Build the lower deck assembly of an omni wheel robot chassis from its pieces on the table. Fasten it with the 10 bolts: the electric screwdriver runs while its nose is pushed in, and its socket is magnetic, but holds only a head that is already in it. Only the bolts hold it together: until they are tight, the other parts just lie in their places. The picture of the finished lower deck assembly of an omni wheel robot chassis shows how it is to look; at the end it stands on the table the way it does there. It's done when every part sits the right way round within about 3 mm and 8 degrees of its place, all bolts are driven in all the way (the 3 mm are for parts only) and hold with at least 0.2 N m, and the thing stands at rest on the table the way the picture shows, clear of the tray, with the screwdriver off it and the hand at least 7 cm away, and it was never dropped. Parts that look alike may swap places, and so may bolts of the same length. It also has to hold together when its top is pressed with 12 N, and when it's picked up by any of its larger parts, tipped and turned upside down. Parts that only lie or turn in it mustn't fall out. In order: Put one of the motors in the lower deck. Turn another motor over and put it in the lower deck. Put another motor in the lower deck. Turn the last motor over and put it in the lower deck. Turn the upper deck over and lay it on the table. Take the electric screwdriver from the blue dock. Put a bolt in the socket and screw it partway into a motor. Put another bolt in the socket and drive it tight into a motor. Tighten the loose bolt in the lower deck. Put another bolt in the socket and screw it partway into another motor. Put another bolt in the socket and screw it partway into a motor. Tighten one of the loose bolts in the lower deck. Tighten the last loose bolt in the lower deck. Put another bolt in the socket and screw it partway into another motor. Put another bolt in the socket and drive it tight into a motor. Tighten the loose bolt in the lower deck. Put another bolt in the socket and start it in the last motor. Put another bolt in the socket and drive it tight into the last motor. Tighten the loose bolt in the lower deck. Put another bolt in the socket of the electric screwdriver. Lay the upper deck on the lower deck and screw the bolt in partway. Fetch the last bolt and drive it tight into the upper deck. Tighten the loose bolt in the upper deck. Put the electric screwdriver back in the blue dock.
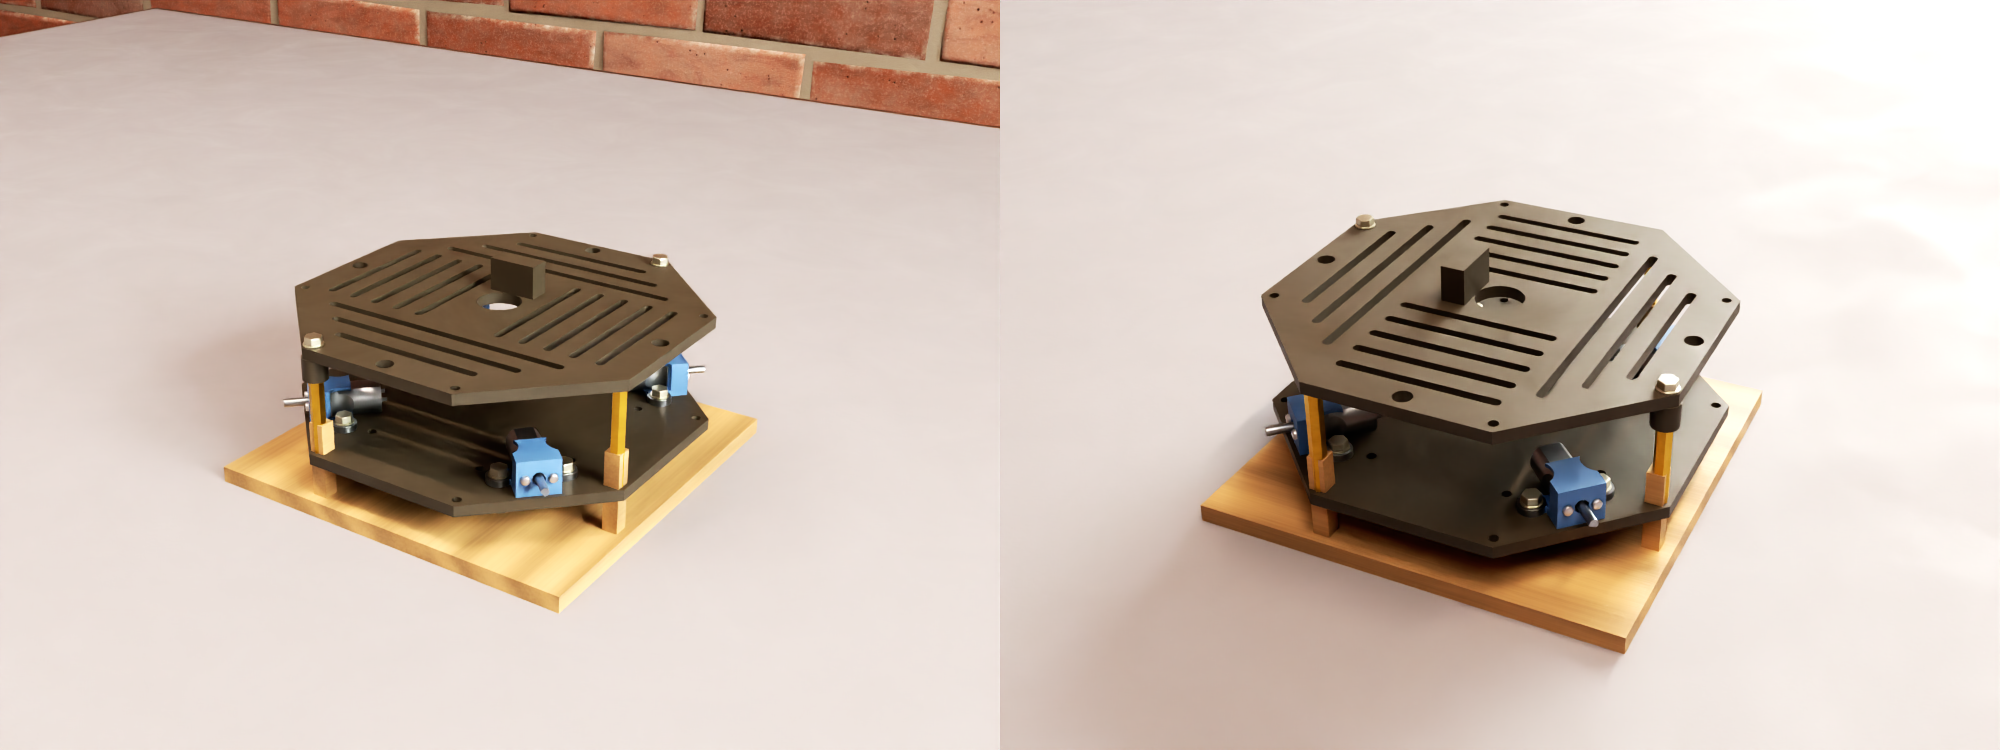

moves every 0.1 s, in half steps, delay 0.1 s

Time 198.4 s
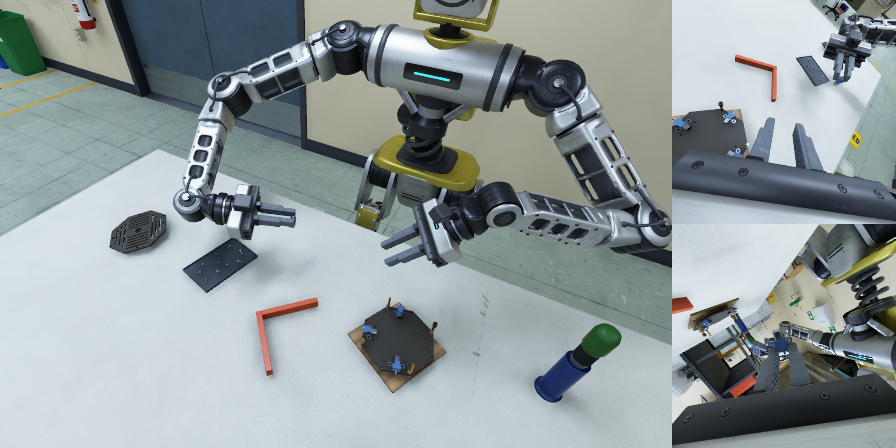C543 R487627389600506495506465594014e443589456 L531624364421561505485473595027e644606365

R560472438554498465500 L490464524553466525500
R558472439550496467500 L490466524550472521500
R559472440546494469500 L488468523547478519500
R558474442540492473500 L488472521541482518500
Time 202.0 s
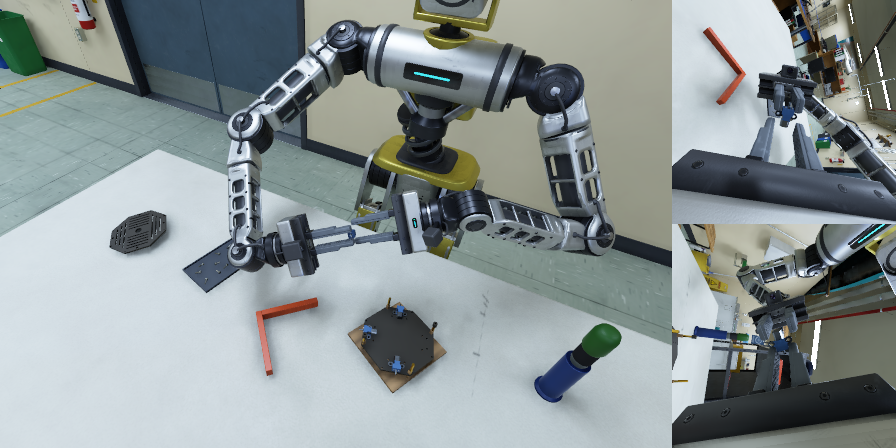C543 R515614365594466495473419552014e458600432 L515619372406533507477421557027e635623378

hold
hold
hold
hold
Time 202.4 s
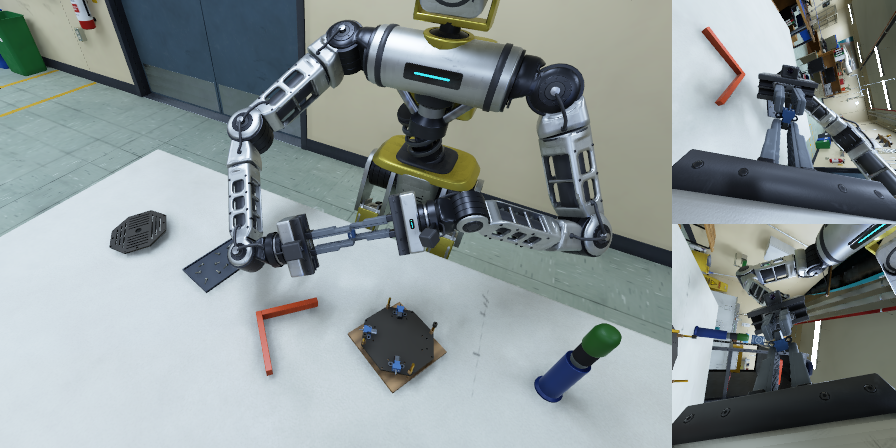C543 R515614365594466495473419552014e458600432 L515619372406533507477421557010e635623378

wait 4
Le487524534
hold
hold
hold
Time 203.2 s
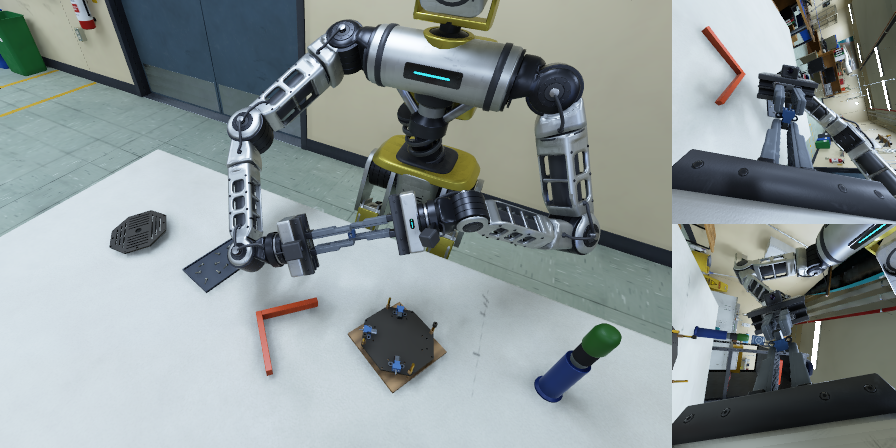C543 R515614366594466495474419552014e458599432 L515619372406533507477421557010e633626383

hold
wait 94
R500500500500500500514
R500500500500500500513
hold
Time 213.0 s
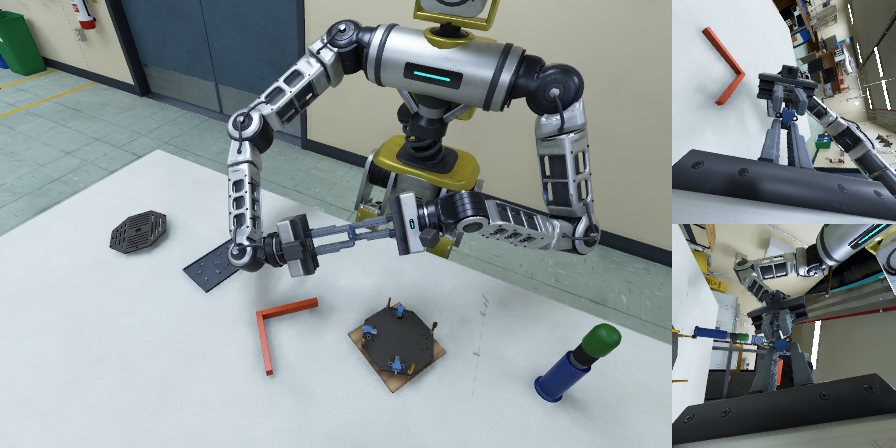C543 R515614365594466495474419552028e458599432 L515619372406533507477421557010e633626383

hold
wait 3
R490502501
R478508501
R461512502498508503500 L507496500
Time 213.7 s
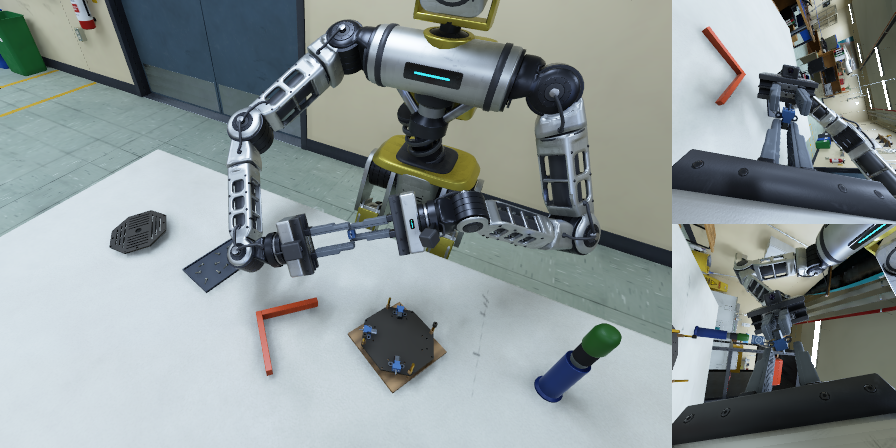C543 R513615366594466495474419552027e458600432 L515619372406533507477421557010e633626383

R449518504495520509500 L516492500
R437520504492528514500 L527496493508498495500
R430518504490532517500 L534506483518494485500
R427518505488536521500 L535518469530488478500
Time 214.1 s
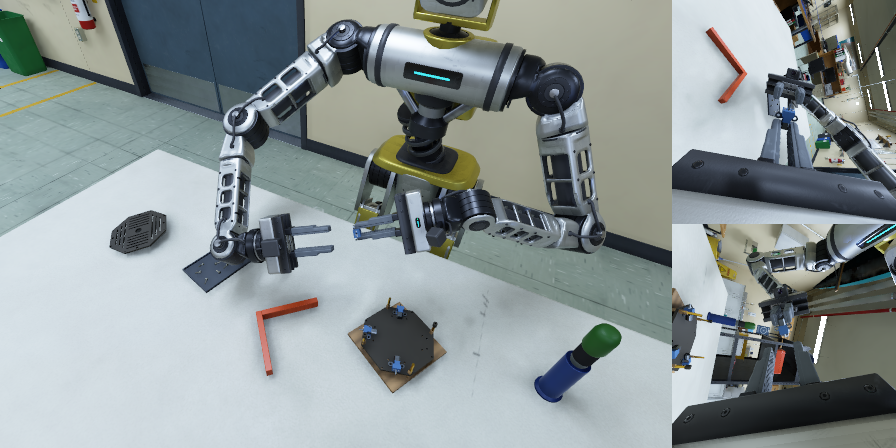C543 R503618366594472484486419557027e454599438 L518618372406534507475421555010e636624382

R427520505488538523500 L533528461538482472500
R427520505489540526500e466474564 L530534457542474465500
R427520505489542531500 L531534456545468460500
R425522504487544537500 L533536457550460455500
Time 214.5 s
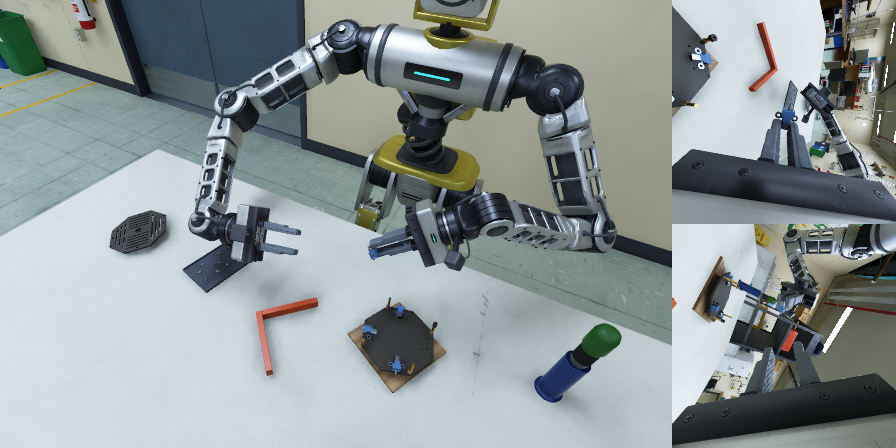C543 R485623367588488455523427564027e445593456 L527625363416555506448418522010e636622378

R426524507489544542500 L536536456552452452500
R426522511491546546500 L538536455550442448500
R425522513492546551500 L537536457548436447500
R424522517494544557500 L537536457541432448500
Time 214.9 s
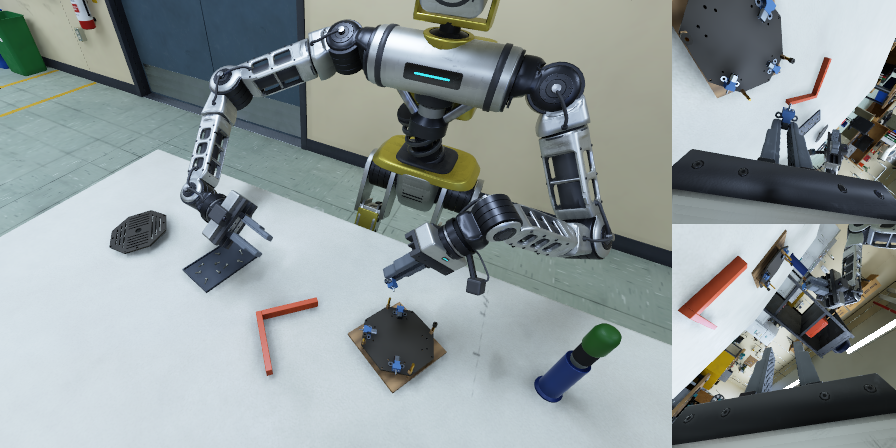C543 R468628369568510427565447554027e441586473 L535633353440580504424444467010e628620371

R424524522498544562500 L538534455534430448500
R425522527501544564500 L538532455526430453500e467476466
R426522530506542567500 L538530455519434457500e485458456
R432520532511538563500 L533528461510444464500
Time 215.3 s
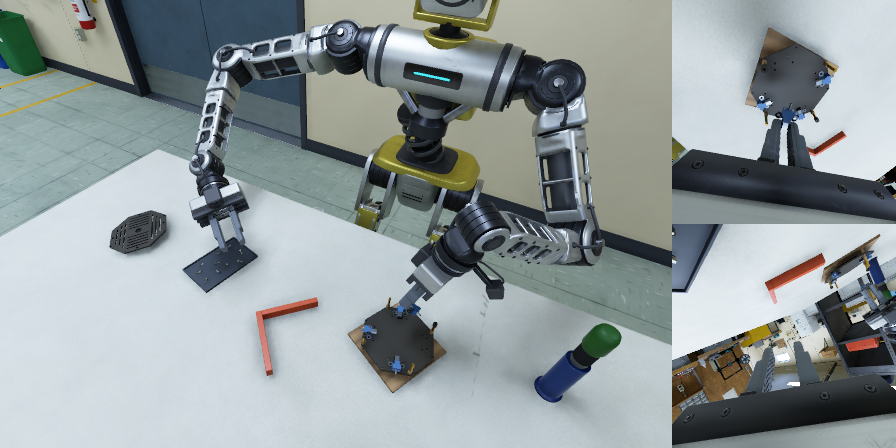C543 R453632374535530411593482531027e441580485 L542639344469595502437481425010e621617366

R443518533515530553500 L525528471505456473500
R447518534515526549500 L521528477503464479500
R442516538517528552500 L515534486502468480500
R439518547524530557500 L509542493500470481500
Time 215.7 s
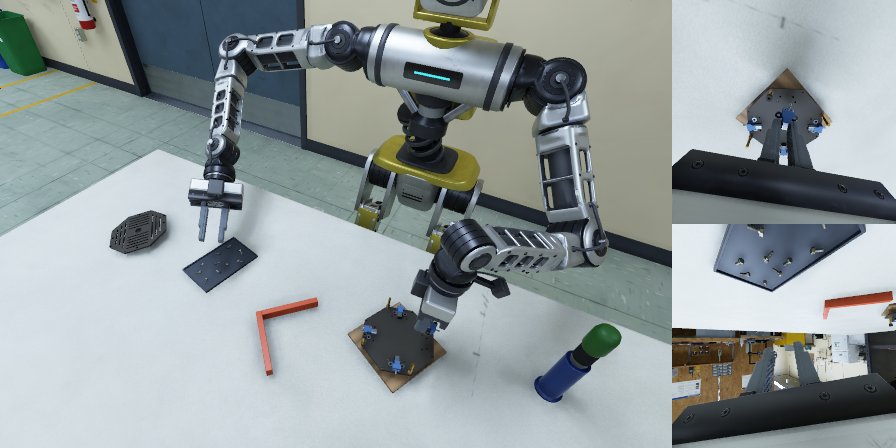C543 R440636381496546411597523508027e444578494 L548646337491600500466497406010e618613362

R435514554527530556500 L504538498498480487500
R438514561530528551500 L502528501
R441516563533526546500 L500514500
R446516563534524541500 L500504500
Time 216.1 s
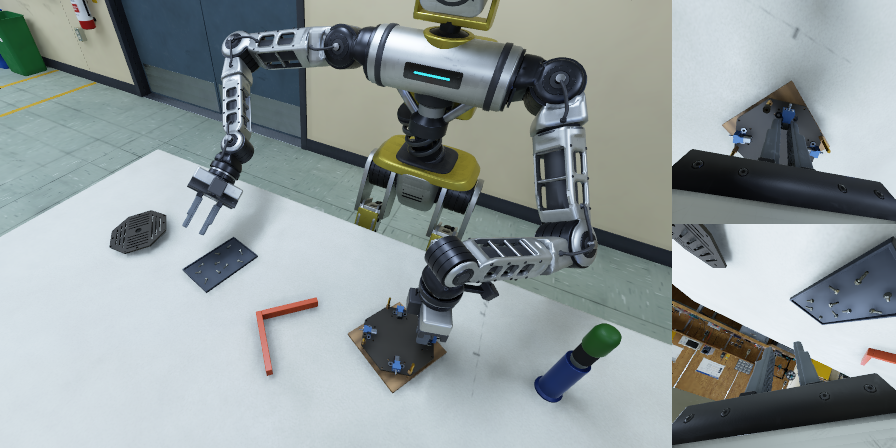C543 R426639393457553426580560497027e445577497 L550654336500600500481500402010e615615363

R446516563531522537500
R447518564532520533500
R449516565532520528500
R450514563529520525500
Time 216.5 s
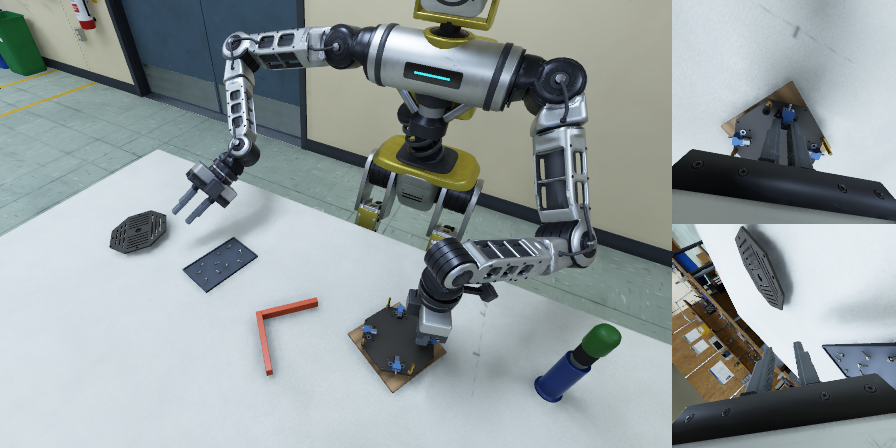C543 R414642407431552449559581503027e445578497 L550654336500600499480499402010e615615363

R458518554527516521500
R468522541524514519500
R481524524514510511500
R493526508
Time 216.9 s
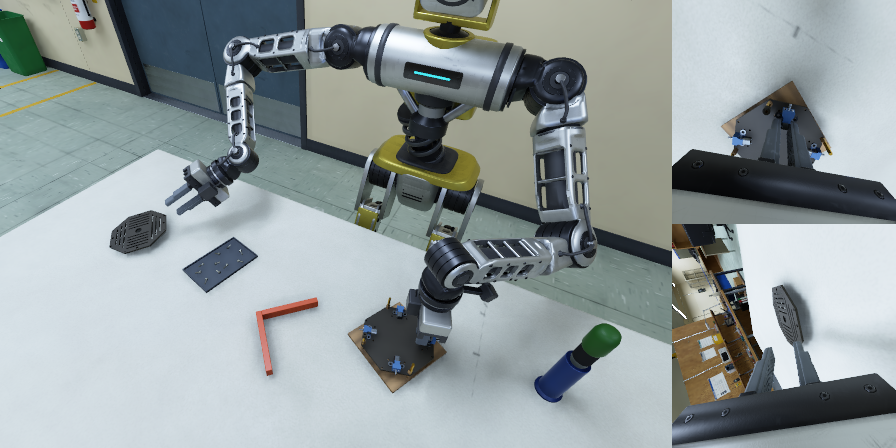C543 R405646419418547469545588514027e445581496 L550654336500600499480499402010e615615363

R499518502
R502508501500500500500
hold
hold
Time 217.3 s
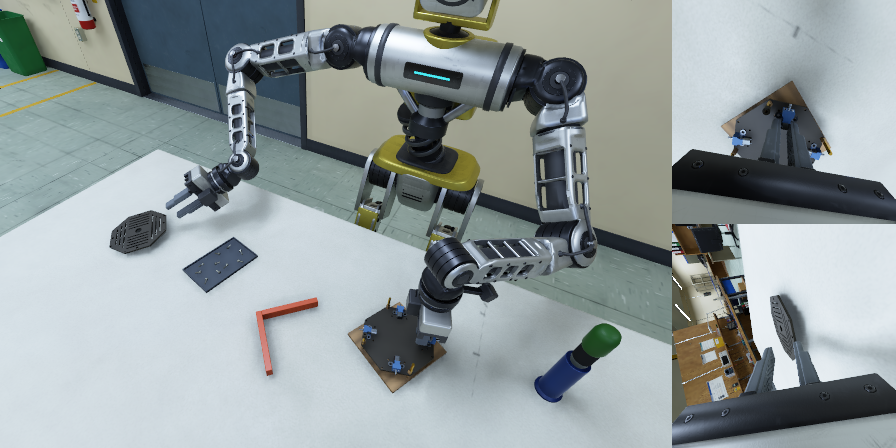C543 R404650420416547471544588515027e446584495 L550654336500600499480499402010e615615363

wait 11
L500506500
L500514500
L502516501
L502512501
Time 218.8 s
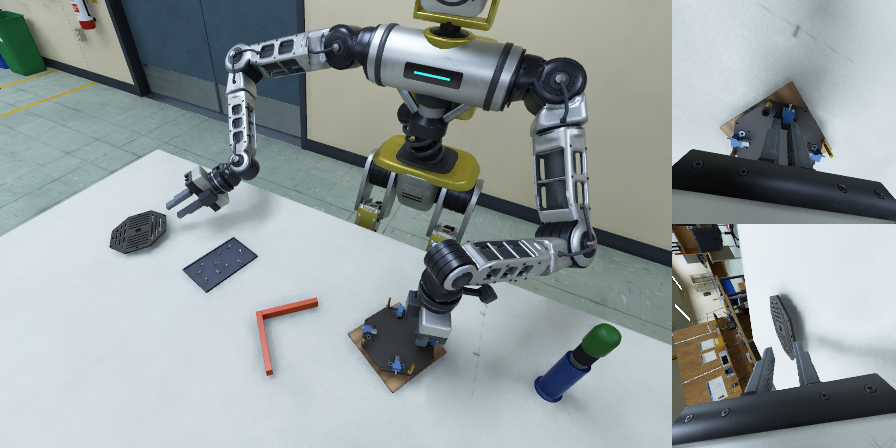C543 R404650420416547471544588515027e446584495 L550656336500600499480499402010e615616363

L500508500
L500508500
hold
L500502500
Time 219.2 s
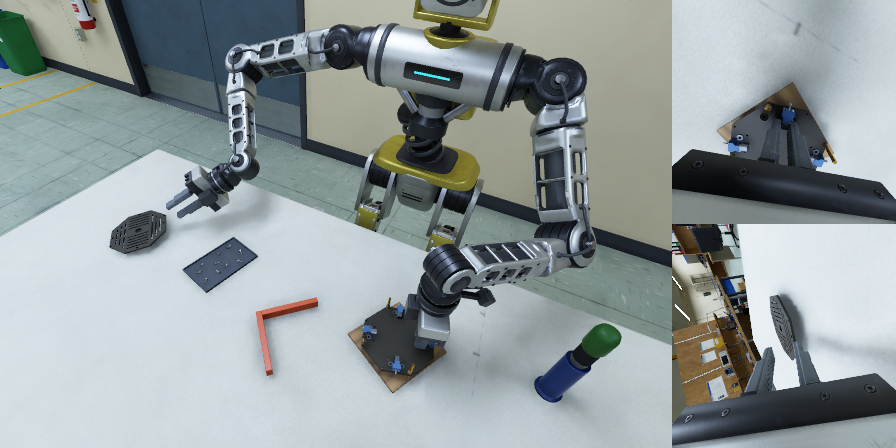C543 R404650420416547471544588515027e446584495 L550658336500600499480499402010e615616364

hold
hold
Le504494493
hold
hold
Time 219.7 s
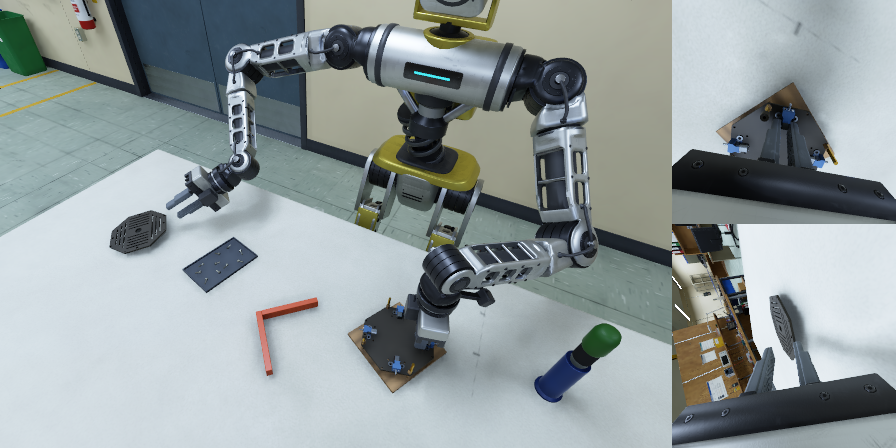C543 R404650420416547471544588515027e446585495 L550658336500600499480499402010e616616363

hold
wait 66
R497504498
R490518497
R484530495
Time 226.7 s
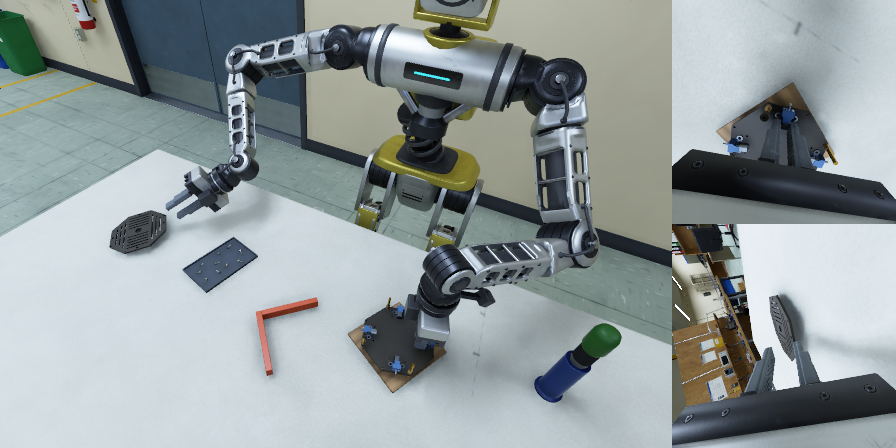C543 R404651420416547471544588515027e446585495 L550658336500600499480499402010e616615363

R480532495
R481526493
R483516494
R483508494
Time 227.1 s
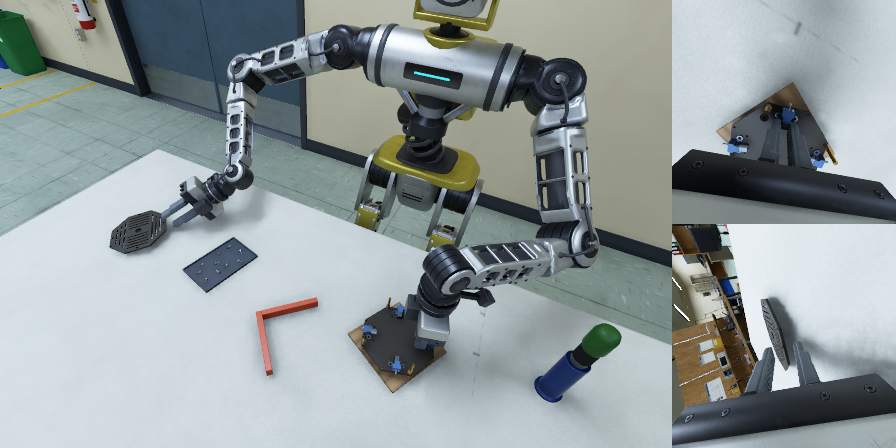C543 R400658418416547471544588515027e447590493 L550658336500600499480499402010e616615363

R481502493
R481500493
R483500494
R483498494
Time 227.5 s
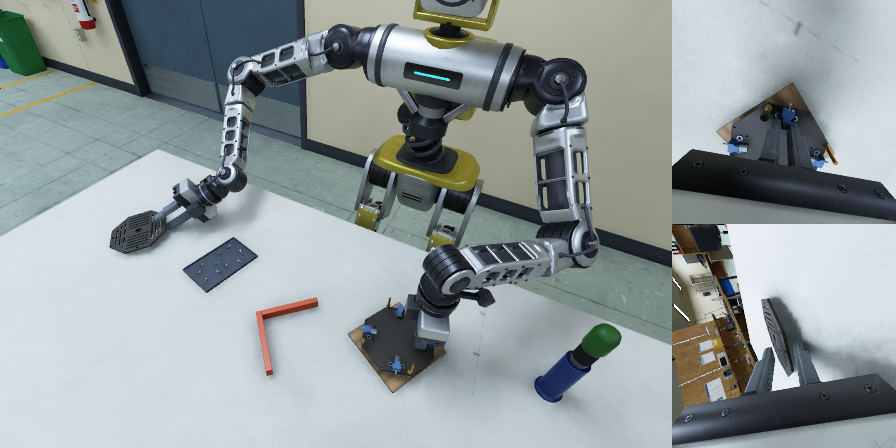C543 R395658417416547471544588515027e447591492 L550658336500600499480499402010e616615363

R486492496
R490486497
R494482499
R496480500
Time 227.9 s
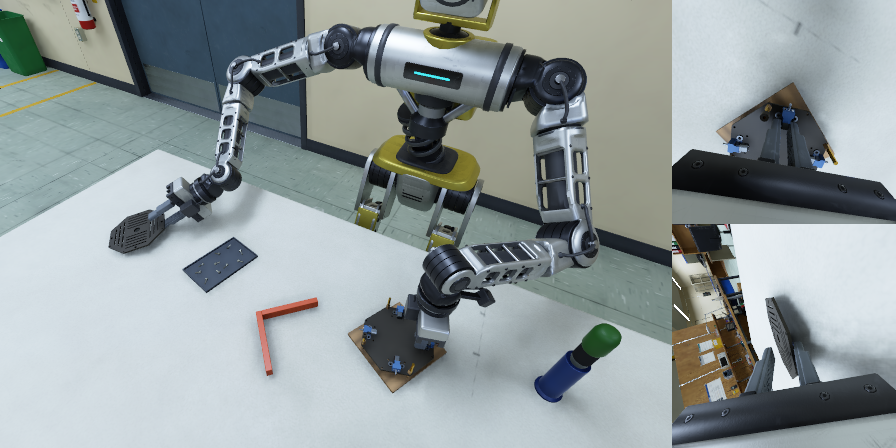C543 R393656416416547471544588515027e447591491 L550658336500600499480499402010e616615363

R495478497
R493476496
R492476498
R494480499
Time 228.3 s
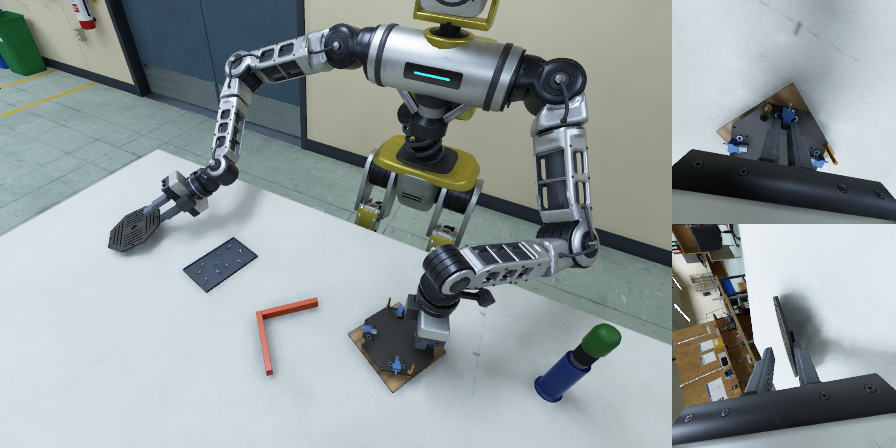C543 R391651416416547471544588515027e446588492 L550658336500600499480499402010e616615363

R497490498
R498498499500500500473
hold
hold
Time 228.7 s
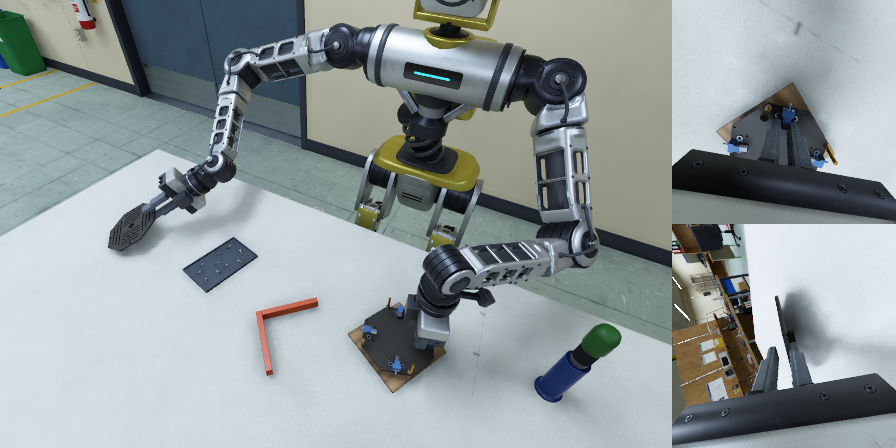C543 R391649415416547471544588515004e445586493 L550658336500600499480499402010e616615363

hold
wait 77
R500494500 L500502500500500500514
R502478501 L500502500500500500508
R503456499
